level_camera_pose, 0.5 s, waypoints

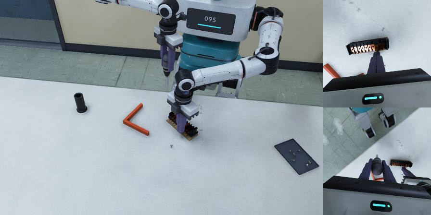R 26 760 1022, 0 100 0, 59 0 -81, 35. L 79 922 806, -1 100 -1, 63 0 -77, 0. Base. Camera 961, 0 70 71, 100 0 0
R506690505500600500559500419035 L520730452499600499563500423000 B500500500

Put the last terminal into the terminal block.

R506690505500600501560501420026 L520733452499600499563500423000
